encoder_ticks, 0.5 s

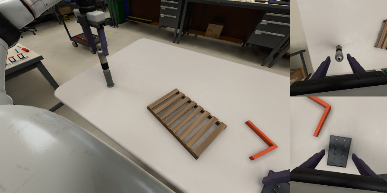R joints 75 73 -86 120 -99 83 64, 373 -329 39, 0 0 -100, -30 -96 0, 114. L joints 109 63 -96 64 -87 104 0, 491 526 227, 0 0 -100, 0 -100 0, 70. Torso joints 301. Base. Head 32 48. Camera 137 42 508, 57 35 -74, 53 -85 0
2896,2882,1071,3410,919,2989,2775,114,3289,2766,953,2774,1057,3227,2052,70,301,0,0,2048,2411,2594

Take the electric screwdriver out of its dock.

2927,2890,1101,3422,958,3038,2774,114,3184,2799,943,2825,1059,3110,2069,70,301,0,0,2048,2410,2594
